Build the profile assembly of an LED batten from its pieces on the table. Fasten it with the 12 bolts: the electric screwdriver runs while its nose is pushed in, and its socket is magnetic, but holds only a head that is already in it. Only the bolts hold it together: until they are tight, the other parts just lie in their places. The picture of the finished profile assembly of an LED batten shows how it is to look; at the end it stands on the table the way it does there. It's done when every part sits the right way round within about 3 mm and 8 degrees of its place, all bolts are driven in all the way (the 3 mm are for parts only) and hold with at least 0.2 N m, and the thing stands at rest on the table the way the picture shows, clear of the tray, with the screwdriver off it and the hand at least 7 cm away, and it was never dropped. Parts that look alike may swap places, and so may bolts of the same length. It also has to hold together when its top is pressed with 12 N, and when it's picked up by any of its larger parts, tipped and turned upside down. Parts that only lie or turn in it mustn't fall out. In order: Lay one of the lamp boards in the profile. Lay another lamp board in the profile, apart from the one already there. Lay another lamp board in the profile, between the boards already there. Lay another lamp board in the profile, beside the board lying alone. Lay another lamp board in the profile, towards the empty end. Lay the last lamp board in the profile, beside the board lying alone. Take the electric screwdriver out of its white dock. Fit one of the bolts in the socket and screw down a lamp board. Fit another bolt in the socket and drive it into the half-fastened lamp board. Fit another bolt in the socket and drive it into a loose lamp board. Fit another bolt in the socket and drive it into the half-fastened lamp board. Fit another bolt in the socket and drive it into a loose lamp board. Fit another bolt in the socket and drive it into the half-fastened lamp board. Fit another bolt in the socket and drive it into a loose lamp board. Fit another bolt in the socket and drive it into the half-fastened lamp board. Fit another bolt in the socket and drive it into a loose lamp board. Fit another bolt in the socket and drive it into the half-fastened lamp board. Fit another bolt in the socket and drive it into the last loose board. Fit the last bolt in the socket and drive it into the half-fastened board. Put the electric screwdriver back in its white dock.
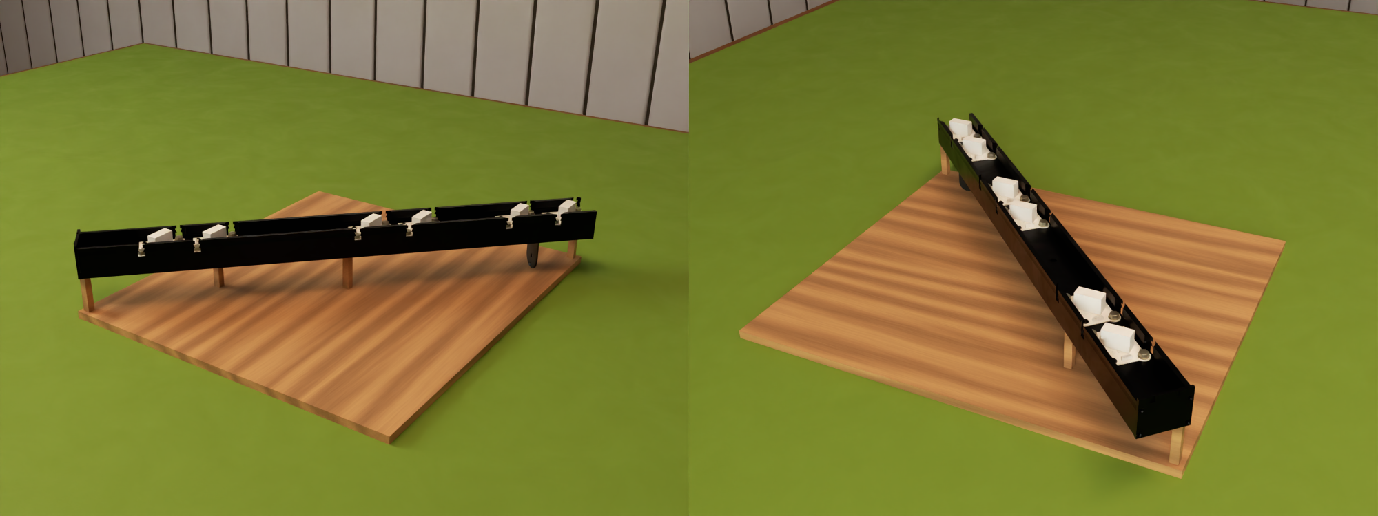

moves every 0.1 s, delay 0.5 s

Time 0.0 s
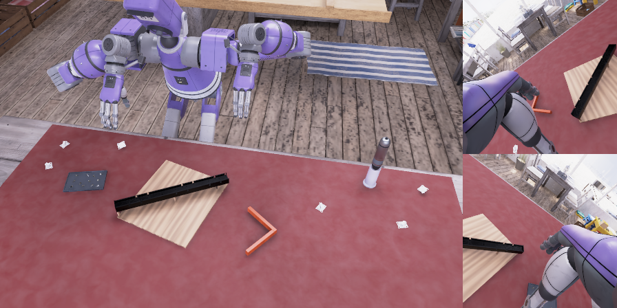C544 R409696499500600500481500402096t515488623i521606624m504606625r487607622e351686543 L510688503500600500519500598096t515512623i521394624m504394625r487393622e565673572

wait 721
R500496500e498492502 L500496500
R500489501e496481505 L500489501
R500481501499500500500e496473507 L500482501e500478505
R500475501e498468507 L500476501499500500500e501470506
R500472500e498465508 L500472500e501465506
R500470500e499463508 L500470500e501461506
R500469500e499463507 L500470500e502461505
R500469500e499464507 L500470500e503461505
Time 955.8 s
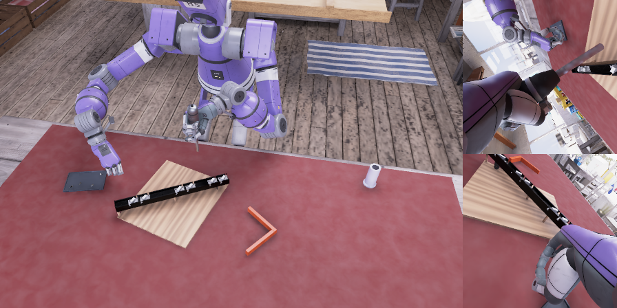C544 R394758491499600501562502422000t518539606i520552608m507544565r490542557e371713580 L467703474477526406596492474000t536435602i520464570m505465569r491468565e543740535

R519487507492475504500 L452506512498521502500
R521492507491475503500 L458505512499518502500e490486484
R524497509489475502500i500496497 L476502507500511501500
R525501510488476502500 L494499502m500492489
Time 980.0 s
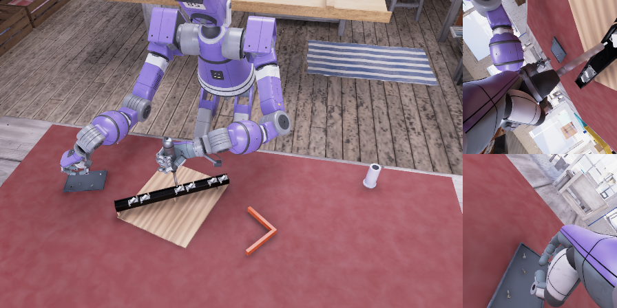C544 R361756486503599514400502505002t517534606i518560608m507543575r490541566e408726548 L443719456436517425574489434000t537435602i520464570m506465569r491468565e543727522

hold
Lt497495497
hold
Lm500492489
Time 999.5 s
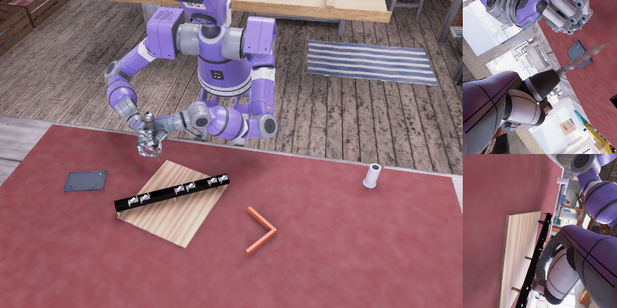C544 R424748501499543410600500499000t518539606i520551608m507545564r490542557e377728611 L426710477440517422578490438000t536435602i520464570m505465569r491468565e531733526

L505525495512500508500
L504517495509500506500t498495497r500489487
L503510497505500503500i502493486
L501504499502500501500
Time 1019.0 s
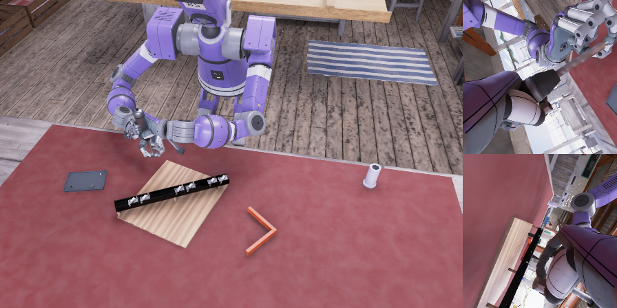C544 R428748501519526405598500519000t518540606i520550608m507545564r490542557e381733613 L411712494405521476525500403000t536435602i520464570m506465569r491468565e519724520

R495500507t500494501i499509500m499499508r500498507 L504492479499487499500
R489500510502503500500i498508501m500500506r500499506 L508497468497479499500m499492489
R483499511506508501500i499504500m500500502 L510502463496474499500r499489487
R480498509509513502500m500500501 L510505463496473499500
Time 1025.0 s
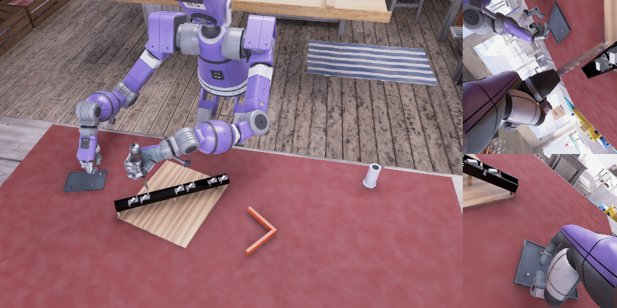C544 R373758497502600507484507401004t517533607i518561608m506543574r490540566e387736585 L420720449450518415585492448000t536434601i520464570m505465569r491468565e522722518

L502501496t498496498
L501503497502500500500
L500504499
L500504500
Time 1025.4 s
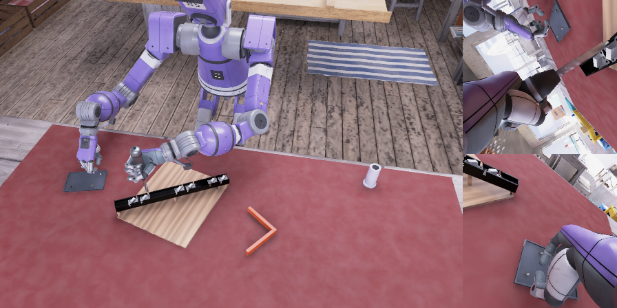C544 R373758497502600507484507401004t517533607i518561608m506543574r490540566e387736585 L421720446449519416585494447000t536434601i520464570m505465569r491468565e521721517

L500504500r498489488
L500504500
hold
L501501500
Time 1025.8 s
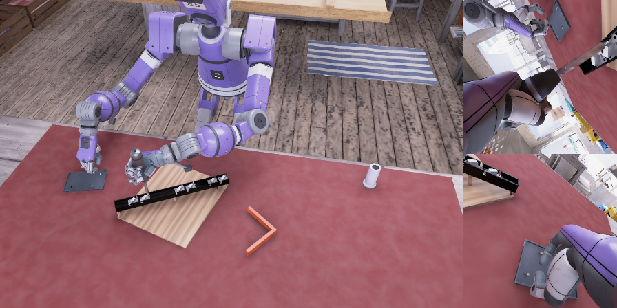C544 R373758497502600507484507401004t517533607i518561608m506543574r490540566e387736585 L421721444449521417585496447000t536435601i520464570m505465569r491468565e521720517

L501501501r499489488
L500502503500500499500t498495498
L499501504498500499500
L498500505497500498500
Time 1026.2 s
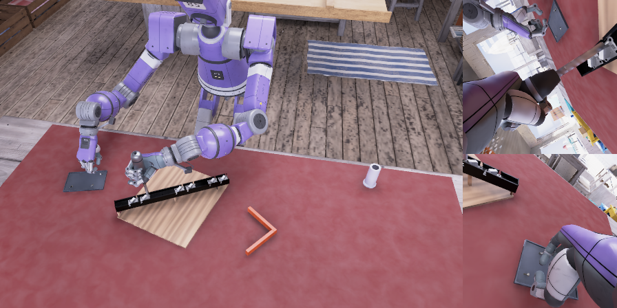C544 R373758497502600507484507401004t517533607i518561608m506543574r490540566e387736585 L421723444449521417585496447000t536435601i520464570m505465569r490468565e521721518

L498498505496500498500
L499499504497500499500
L499500504498500499500
L499501503r500489488
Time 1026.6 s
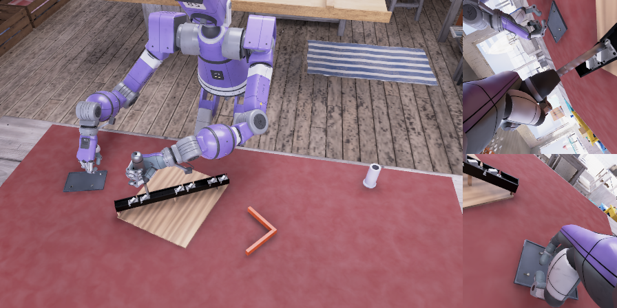C544 R373758497502600507484507401004t517533607i518561608m506543574r490540566e387736585 L421724445449521417585496447000t536435602i520464570m505465569r490468565e521722518

hold
L500503500t498494496
L500499500
hold
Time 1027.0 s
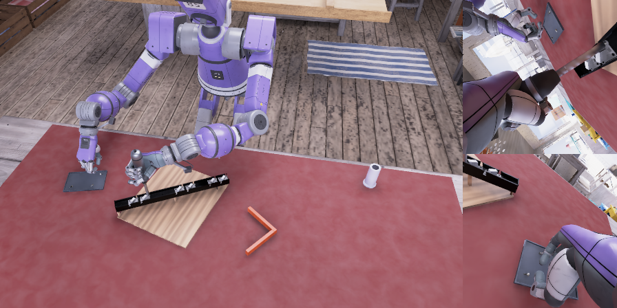C544 R373758497502600507484507401004t517533607i518561608m506543574r490540566e387736585 L421724446449517415585491448000t536435602i520464570m505465569r491468565e522723519

hold
Lm501492489
hold
hold
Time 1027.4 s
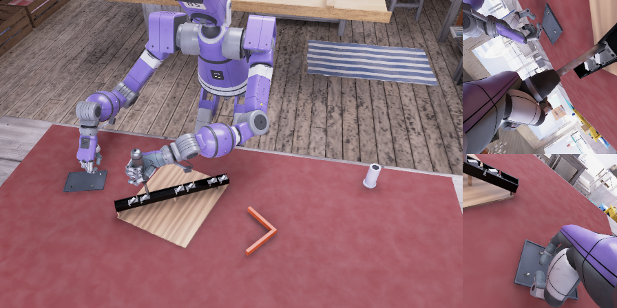C544 R374758497502600507484507401004t517533607i518561608m506543574r490540566e387736585 L420724447449516415585490448000t536435602i520464570m505465569r491468565e522723519

hold
hold
hold
Lr499489488
hold
Lm500491490
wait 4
L500498500
L500499499
L500500499r498489487
hold
L500500500i501493486
Lm500492489
hold
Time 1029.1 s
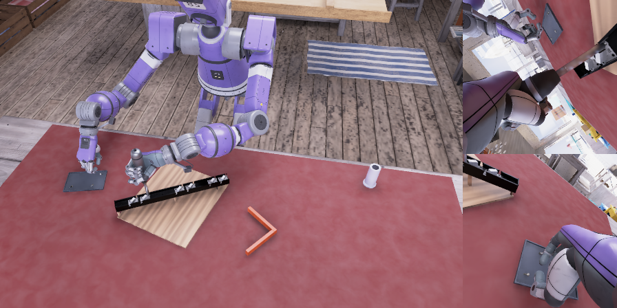C544 R373758497502600507484507401004t517533607i518561608m506543574r490540566e387736585 L420724447449516415585490448000t536435602i520464570m506465569r491468565e522723519

hold
Lr499489488
hold
hold
hold
Lr500489488
hold
hold
hold
hold
hold
hold
hold
Lm500491490
hold
hold
Li502493486r499489487
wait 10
Lt498495497
hold
hold
hold
hold
hold
hold
hold
hold
Lm500492489r498489488
hold
hold
hold
hold
hold
Lr499489488
hold
hold
hold
Lr500489487
hold
hold
hold
hold
hold
hold
hold
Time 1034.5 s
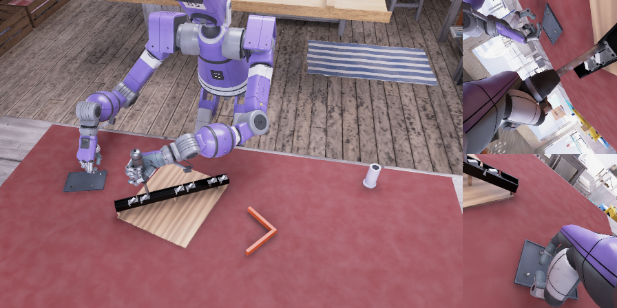C544 R373758497502600507484507401004t517533607i518561608m506543574r490540566e387736585 L420724447449516415585490448000t536435602i520464570m505465569r491468565e522723519

L500502500500500500500
L499504500r499489488
L499506499500501500500
Lm501491490
hold
hold
L500504500
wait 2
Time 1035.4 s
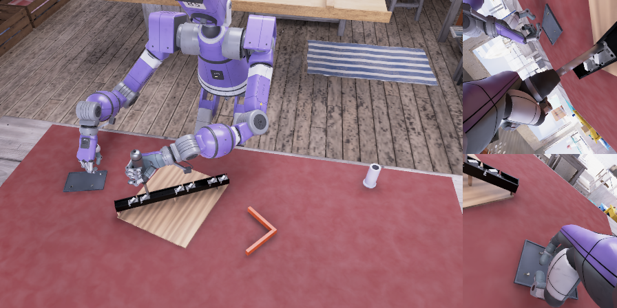C544 R374758497502600507484507401004t517533607i518561608m506543574r490540566e387736585 L420724447449517416584490447000t536435602i520464570m505465569r491468565e521723519

hold
L500504500m500491490
hold
hold
